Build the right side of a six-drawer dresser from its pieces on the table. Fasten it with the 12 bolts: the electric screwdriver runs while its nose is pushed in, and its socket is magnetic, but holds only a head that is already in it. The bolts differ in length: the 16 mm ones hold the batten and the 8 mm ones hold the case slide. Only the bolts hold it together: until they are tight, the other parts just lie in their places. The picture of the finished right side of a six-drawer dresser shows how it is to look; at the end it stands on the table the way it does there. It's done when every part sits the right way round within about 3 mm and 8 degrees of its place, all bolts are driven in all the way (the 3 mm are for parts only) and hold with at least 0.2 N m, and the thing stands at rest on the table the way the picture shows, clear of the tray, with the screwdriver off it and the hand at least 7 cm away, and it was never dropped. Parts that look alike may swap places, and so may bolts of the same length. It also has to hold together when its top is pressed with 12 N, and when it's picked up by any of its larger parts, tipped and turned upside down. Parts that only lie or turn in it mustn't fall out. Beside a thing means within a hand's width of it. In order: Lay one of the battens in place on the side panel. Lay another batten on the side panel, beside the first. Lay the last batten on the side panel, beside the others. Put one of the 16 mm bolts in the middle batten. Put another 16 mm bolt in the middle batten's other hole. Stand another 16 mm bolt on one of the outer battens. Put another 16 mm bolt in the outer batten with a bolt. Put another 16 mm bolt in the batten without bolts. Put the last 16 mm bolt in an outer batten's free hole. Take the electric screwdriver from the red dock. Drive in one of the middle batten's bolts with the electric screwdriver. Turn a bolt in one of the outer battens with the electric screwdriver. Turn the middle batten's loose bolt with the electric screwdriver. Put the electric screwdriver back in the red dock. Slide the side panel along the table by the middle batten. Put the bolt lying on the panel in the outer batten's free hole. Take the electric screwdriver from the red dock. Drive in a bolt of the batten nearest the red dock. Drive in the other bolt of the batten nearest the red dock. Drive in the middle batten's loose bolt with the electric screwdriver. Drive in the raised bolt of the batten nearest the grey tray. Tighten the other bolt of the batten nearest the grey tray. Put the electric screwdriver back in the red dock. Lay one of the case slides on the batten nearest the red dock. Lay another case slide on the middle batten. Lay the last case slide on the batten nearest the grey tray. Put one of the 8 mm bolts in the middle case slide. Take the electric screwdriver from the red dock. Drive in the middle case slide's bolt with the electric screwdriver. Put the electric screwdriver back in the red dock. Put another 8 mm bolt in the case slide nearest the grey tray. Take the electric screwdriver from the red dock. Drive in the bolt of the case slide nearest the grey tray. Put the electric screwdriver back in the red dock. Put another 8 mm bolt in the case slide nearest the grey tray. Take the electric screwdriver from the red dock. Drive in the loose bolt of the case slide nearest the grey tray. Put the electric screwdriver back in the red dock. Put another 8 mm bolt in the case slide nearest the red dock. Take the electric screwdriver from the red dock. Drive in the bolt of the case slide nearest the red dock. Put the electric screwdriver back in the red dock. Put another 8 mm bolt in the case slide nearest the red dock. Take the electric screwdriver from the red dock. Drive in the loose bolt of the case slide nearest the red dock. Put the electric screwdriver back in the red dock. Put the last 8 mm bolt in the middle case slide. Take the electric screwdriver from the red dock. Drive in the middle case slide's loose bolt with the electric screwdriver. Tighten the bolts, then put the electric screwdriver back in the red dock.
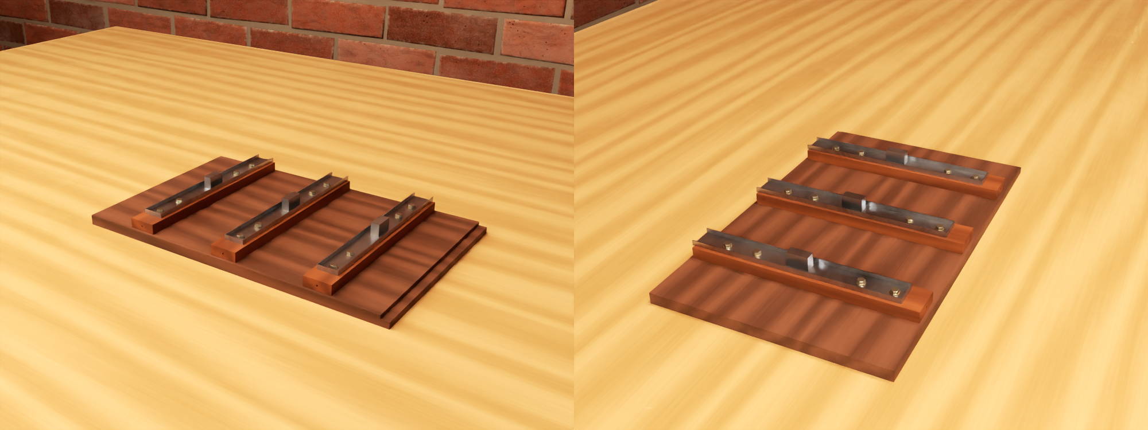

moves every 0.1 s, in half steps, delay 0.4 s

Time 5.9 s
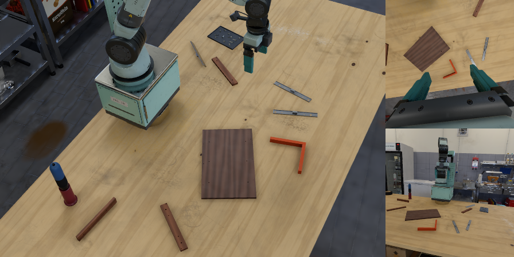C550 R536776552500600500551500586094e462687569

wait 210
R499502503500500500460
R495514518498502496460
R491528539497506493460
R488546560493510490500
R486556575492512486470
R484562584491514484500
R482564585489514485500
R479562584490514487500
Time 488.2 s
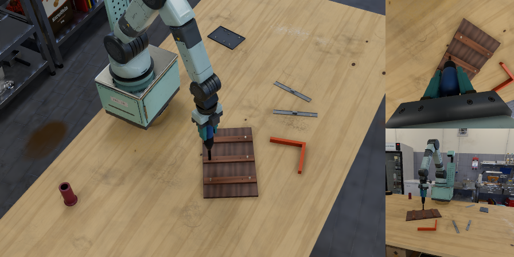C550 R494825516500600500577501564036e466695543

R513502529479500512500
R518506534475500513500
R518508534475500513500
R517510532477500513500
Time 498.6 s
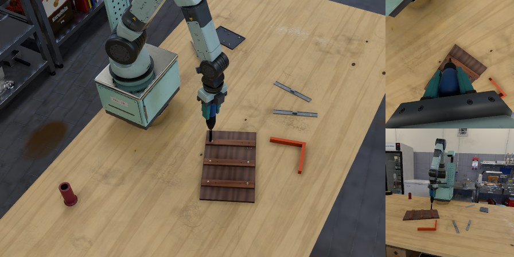C550 R498825538489599499576509564036e473693561

R527506501499500522500
R518500501500500513500
R509492500501500506500
R503480501
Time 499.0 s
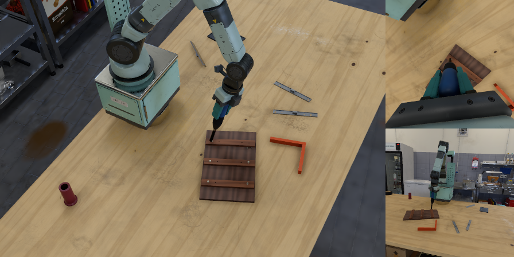C550 R505826539468595498573526564036e485701566

R497474499501500497500
R496474500500500496500
R493476499500500496500
R494480501500500496500
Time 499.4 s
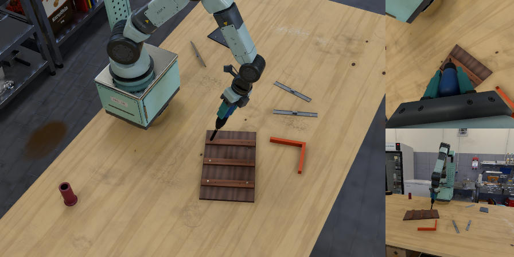C550 R509826539460592498570532564036e491707567

R496484500
R497490499499500498500
hold
hold
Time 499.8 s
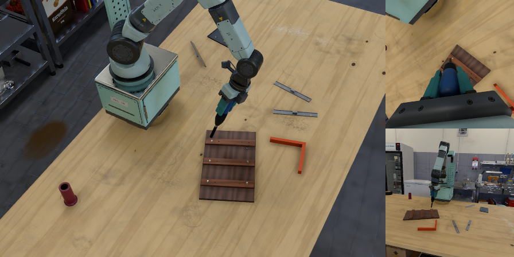C550 R508821539463593499571530564036e487703567

hold
hold
hold
hold
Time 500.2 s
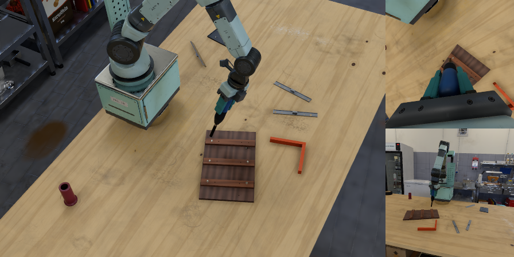C550 R507819539464593498572529564036e485701567

hold
hold
hold
hold
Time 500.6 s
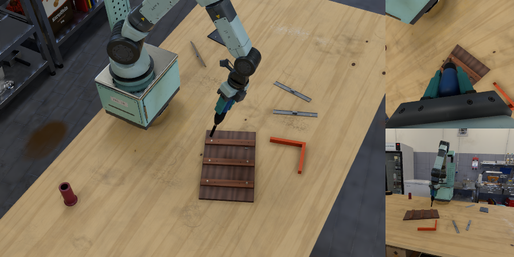C550 R507819539464593498572529564036e485701567

hold
hold
hold
hold
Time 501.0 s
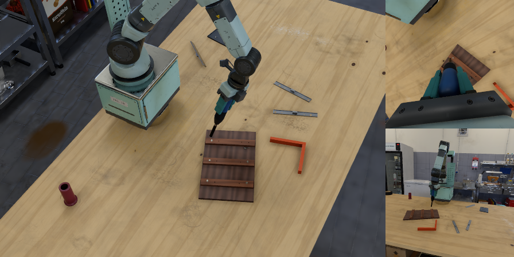C550 R507819539464593498572529564036e485701567

hold
hold
hold
hold
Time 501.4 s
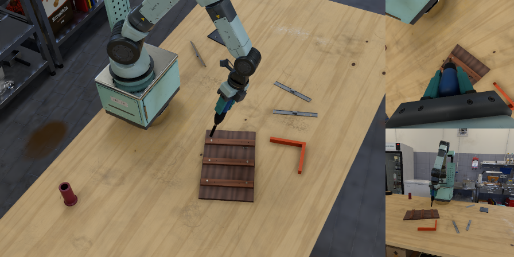C550 R507819539464593498572529564036e485701567

hold
hold
hold
hold
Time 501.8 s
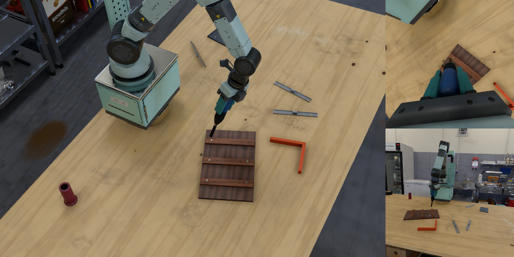C550 R507819539464593498572529564036e485701567

hold
hold
hold
hold
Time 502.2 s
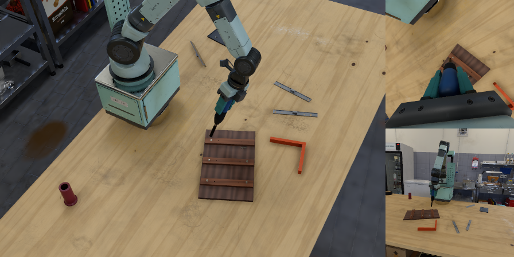C550 R507819539464593498572529564036e485701567

hold
hold
hold
hold
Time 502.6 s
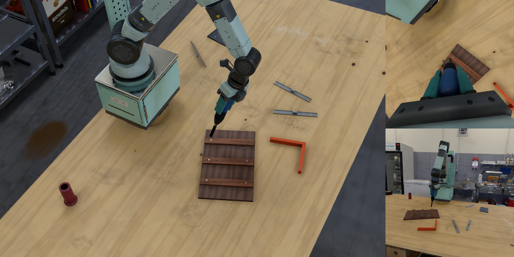C550 R507819539464593498572529564036e485701567

hold
hold
hold
hold
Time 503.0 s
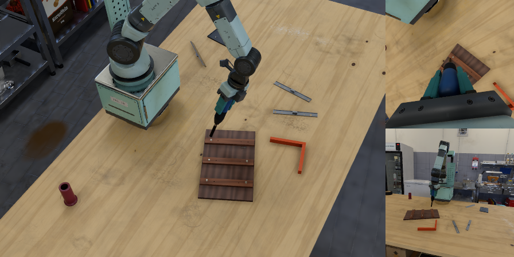C550 R507819539464593498572529564036e485701567

hold
hold
hold
hold
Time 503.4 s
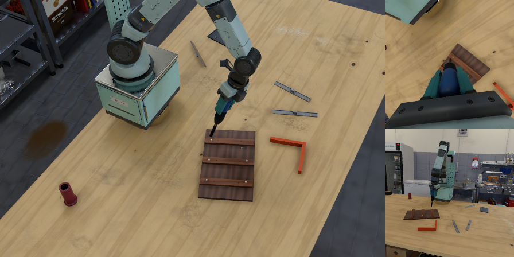C550 R507819539464593498572529564036e485701567

hold
hold
hold
hold
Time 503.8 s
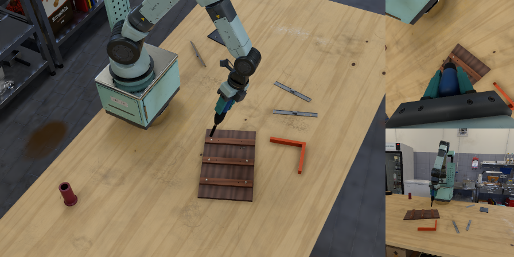C550 R507819539464593498572529564036e485701567

hold
hold
hold
hold
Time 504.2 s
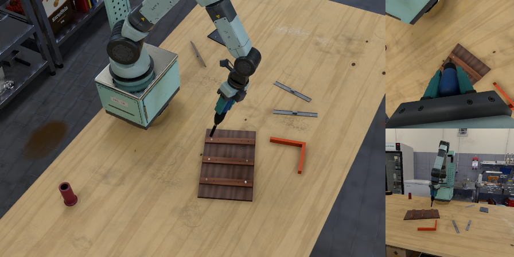C550 R507819539464593498572529564036e485701567

hold
hold
hold
hold
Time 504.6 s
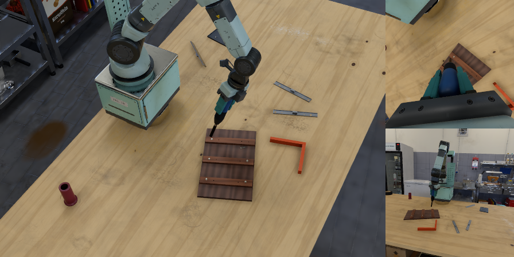C550 R507819539464593498572529564036e485701567

hold
hold
hold
hold
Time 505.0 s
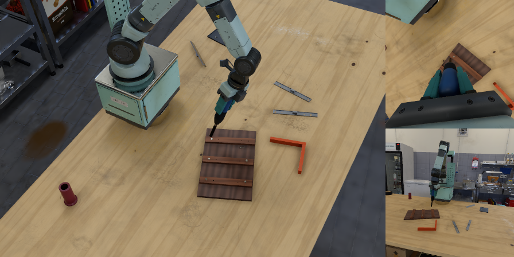C550 R507819539464593498572529564036e485701567

hold
hold
hold
hold
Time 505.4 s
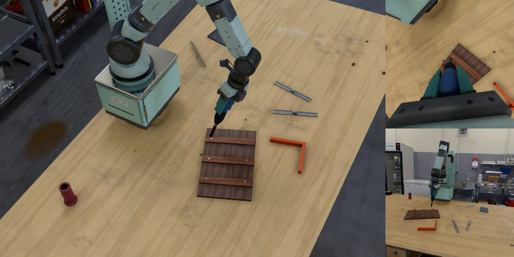C550 R507819539464593498572529564036e485701567

hold
hold
hold
hold
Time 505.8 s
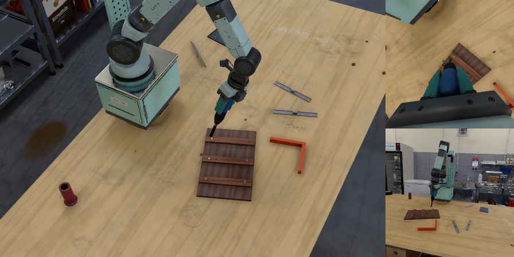C550 R507819539464593498572529564036e485701567

hold
hold
hold
hold
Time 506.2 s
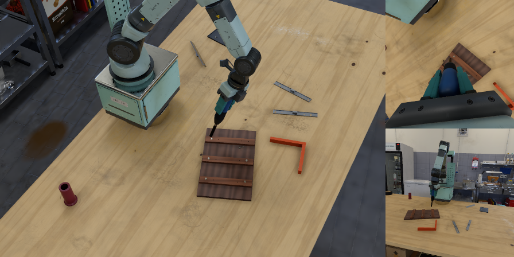C550 R507819539464593498572529564036e485701567

hold
hold
hold
hold
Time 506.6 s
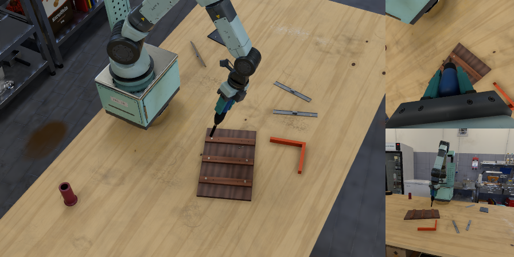C550 R507819539464593498572529564036e485701567

hold
hold
hold
hold
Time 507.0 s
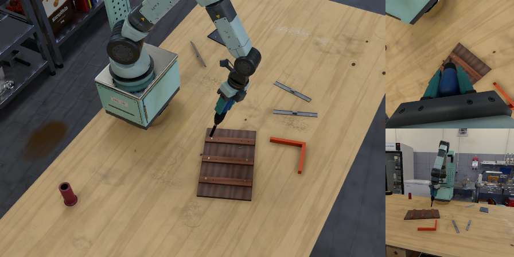C550 R507819539464593498572529564036e485701567

hold
hold
hold
hold
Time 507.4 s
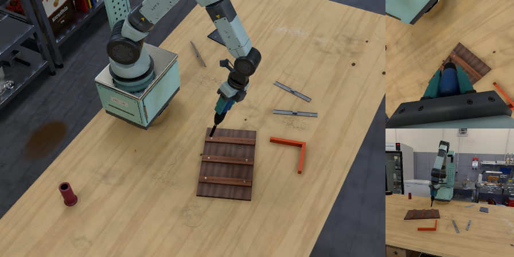C550 R507819539464593498572529564036e485701567

hold
hold
hold
hold
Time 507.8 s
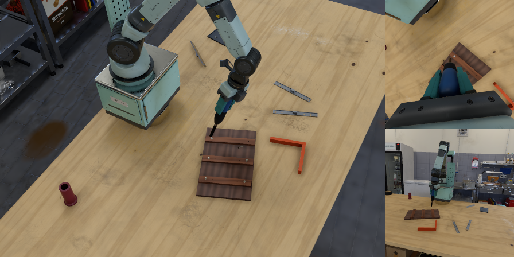C550 R507819539464593498572529564036e485701567

hold
hold
hold
hold
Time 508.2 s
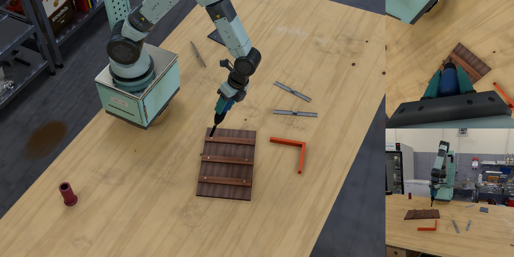C550 R507819539464593498572529564036e485701567

hold
hold
hold
hold
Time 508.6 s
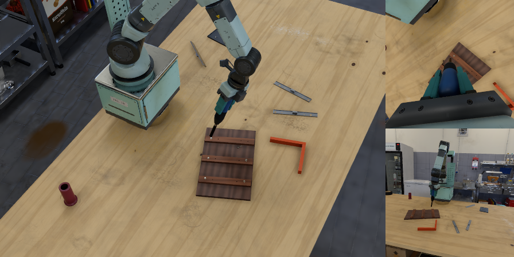C550 R507819539464593498572529564036e485701567

hold
hold
hold
hold
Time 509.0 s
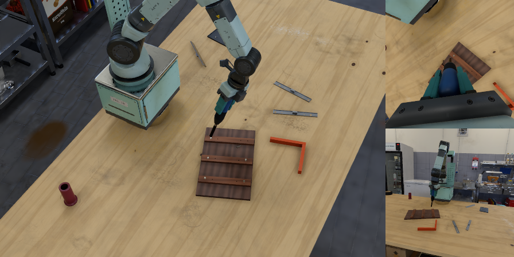C550 R507819539464593498572529564036e485701567

hold
hold
hold
hold
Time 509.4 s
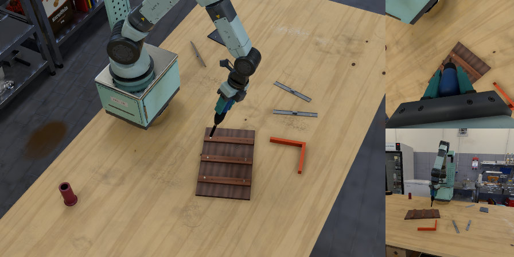C550 R507819539464593498572529564036e485701567

hold
hold
hold
hold
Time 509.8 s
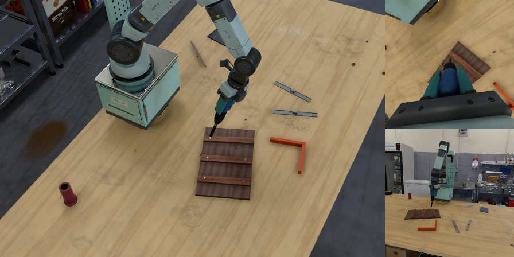C550 R507819539464593498572529564036e485701567

hold
hold
hold
hold
